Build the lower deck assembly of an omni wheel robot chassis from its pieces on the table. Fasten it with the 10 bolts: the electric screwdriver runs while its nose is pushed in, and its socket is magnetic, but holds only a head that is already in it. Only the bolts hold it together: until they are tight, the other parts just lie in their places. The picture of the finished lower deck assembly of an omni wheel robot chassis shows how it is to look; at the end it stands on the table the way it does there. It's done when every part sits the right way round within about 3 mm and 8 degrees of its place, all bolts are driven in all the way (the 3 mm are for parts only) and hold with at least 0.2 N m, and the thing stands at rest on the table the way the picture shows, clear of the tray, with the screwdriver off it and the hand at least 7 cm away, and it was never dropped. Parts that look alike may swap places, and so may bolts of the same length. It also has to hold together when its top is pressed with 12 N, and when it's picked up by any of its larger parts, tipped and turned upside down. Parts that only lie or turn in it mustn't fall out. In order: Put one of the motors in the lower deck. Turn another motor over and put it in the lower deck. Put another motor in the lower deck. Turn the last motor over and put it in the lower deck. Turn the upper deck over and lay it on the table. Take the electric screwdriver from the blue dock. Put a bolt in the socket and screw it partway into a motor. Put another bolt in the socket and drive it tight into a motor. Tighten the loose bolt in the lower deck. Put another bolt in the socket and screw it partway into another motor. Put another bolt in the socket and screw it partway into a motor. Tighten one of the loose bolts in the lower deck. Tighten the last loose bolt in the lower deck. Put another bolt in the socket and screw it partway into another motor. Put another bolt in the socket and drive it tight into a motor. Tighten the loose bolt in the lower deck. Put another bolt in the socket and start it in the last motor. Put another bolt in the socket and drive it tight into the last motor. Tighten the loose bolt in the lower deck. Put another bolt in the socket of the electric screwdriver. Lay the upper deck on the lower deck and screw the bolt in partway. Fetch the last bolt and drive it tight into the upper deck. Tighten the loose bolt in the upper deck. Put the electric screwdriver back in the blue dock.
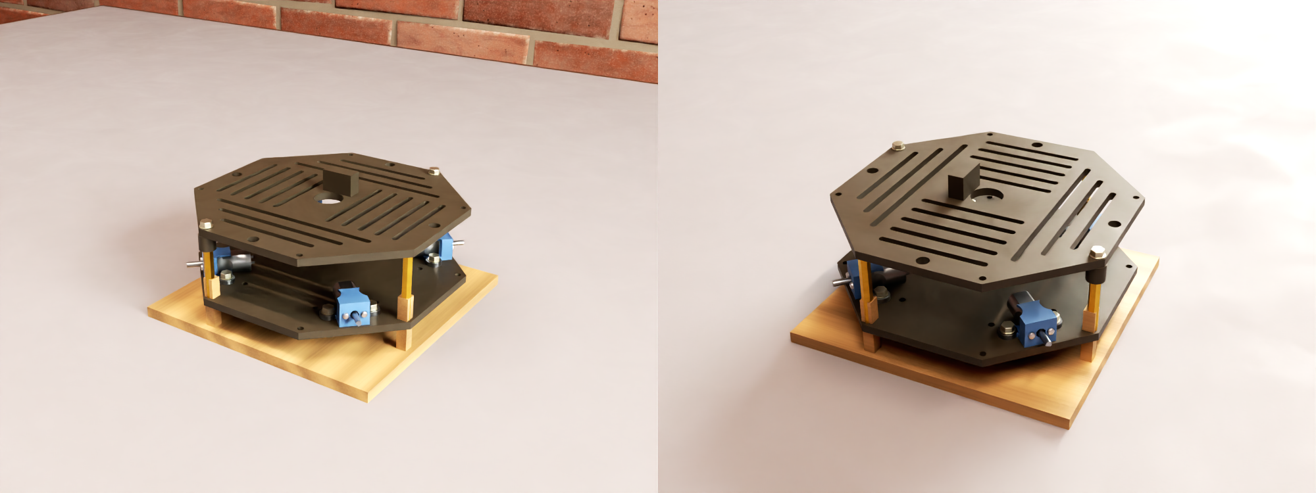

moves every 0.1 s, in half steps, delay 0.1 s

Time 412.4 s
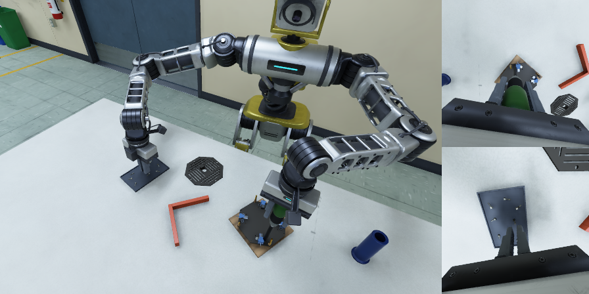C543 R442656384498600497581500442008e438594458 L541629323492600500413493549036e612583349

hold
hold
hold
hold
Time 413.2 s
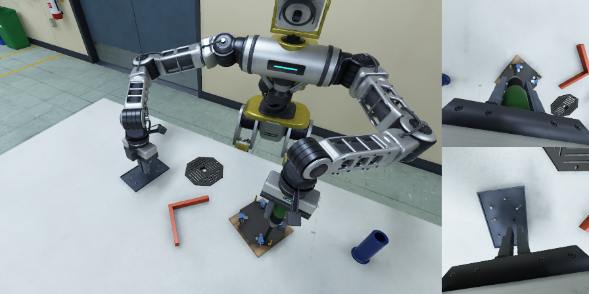C543 R442656384498600497581500442008e438594458 L541629323492600500413493549036e612583349

hold
hold
hold
hold
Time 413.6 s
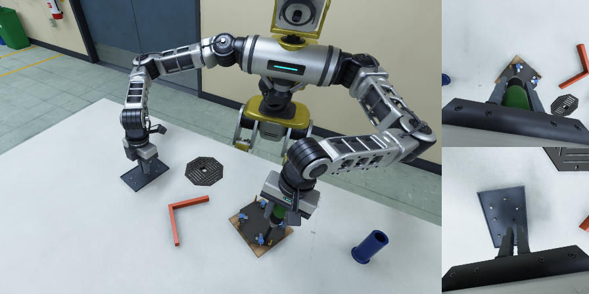C543 R442656384498600497581500442008e438594458 L541629323492600500413493549036e612583349

hold
hold
L503510499
hold
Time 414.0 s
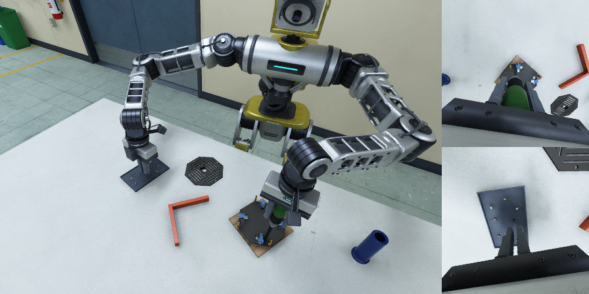C543 R442656384498600497581500442008e438594458 L541629323492600500413493549036e612583349

hold
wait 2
L500506500
L500502500
L500500500
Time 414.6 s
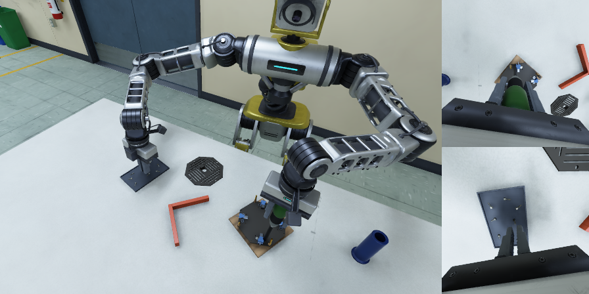C543 R442656384498600497581500442008e438594458 L541629323492600500413493549036e612583349

L500498500
hold
hold
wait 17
R500506500500498500500
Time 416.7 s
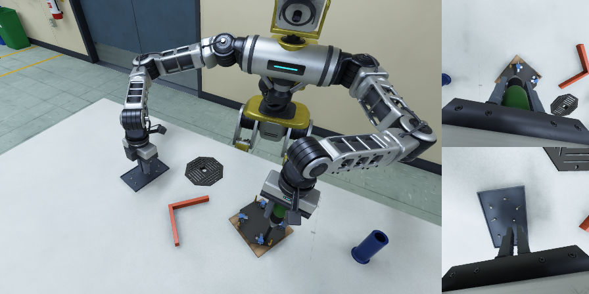C543 R442656384498600497581500442008e438594458 L541628323492600500413493549036e612583349

R499520497
R499528497
R500526500
R502520501
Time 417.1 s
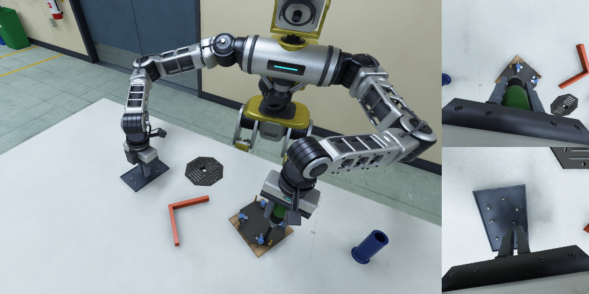C543 R442660384498600497582500443008e438596457 L541628323492600500413493549036e612583349

R500518500
R500514500
R500508500
R500504500500500500497
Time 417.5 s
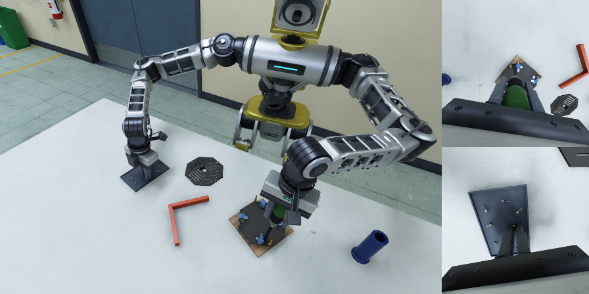C543 R442663384498600497582500443008e439597457 L541628323492600500413493549036e612583349

L500500500
R500504500500500500497
hold
hold
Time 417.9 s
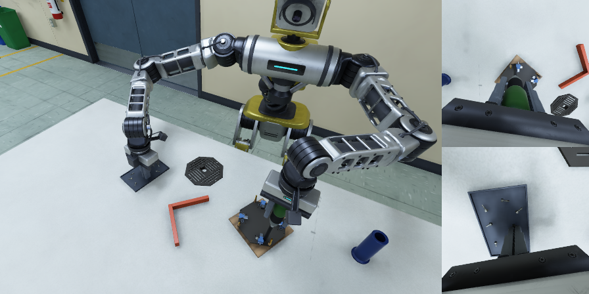C543 R442663384498600497582500443001e439597457 L541628323492600500413493549036e612583349

R500504500500500500506
hold
hold
hold
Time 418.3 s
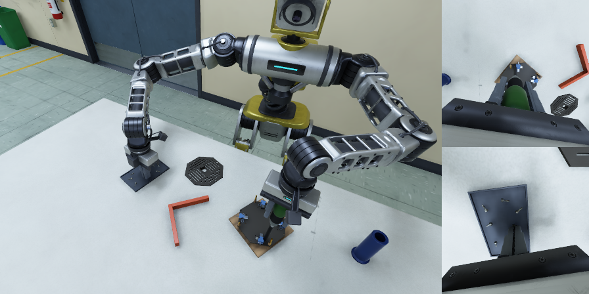C543 R442663384498600497582500443002e439597457 L541628323492600500413493549036e612583349

hold
hold
hold
hold
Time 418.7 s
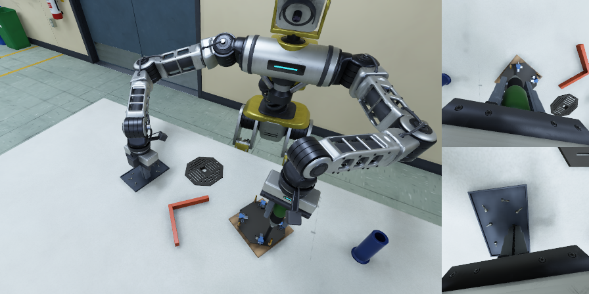C543 R442663384498600497582500443002e439597457 L541628323492600500413493549036e612583349

hold
hold
hold
hold
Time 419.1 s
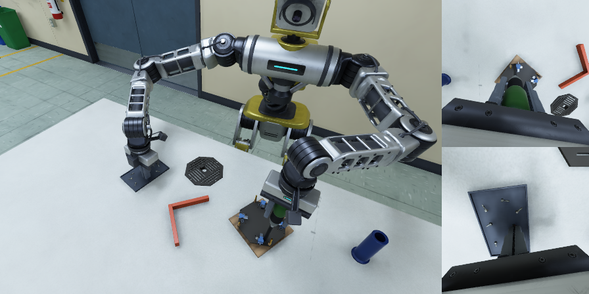C543 R442663384498600497582500443002e439597457 L541628323492600500413493549036e612583349

hold
hold
hold
hold
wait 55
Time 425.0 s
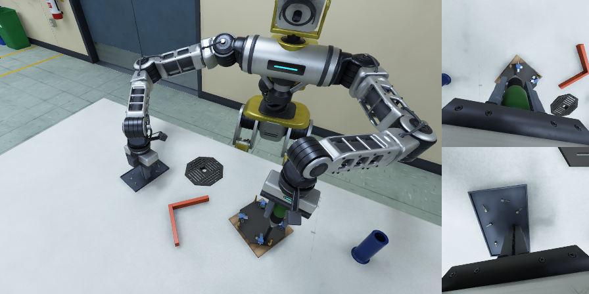C543 R442663384498600497582500443002e439597457 L541628323492600500413493549036e612583349

hold
R500500500500500500508
R502484501
R507468497499502497500
R527462486496510491500
R552468475496518484500
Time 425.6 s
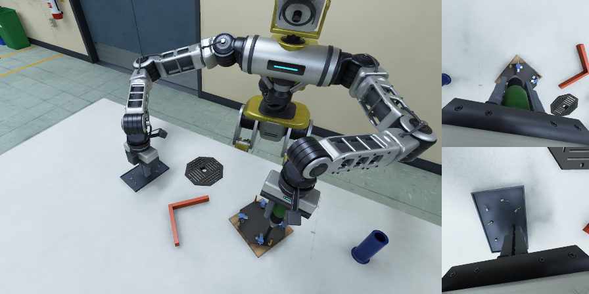C543 R443659383499600496581498441002e438596457 L541628323492600500413493549036e612583349

R576480466495524478500
R590490459494528475500
R594492456494530471500
R596492457495534466500
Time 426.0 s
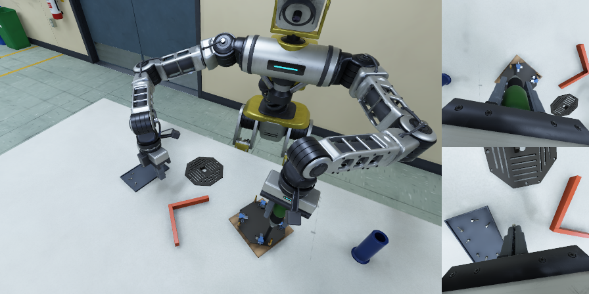C543 R461655375515598491567483427002e439598452 L541628323492600500413493549036e612583349

R596492457497536463500
R597490455500538458500
R598490454502540454500
R597488455506540452500
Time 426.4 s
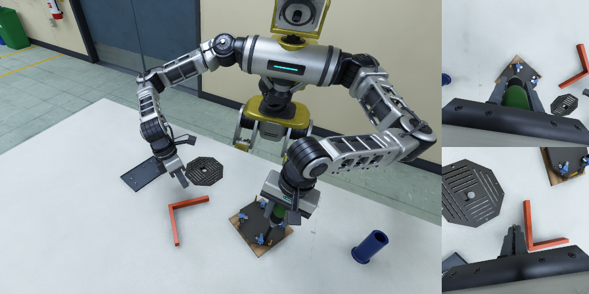C543 R482653365540590481535466413002e443604446 L541628323492600500413493549036e612583349

R596486457509538450500
R596486457511536451500
R596486457513532452500
R596484457514530453500
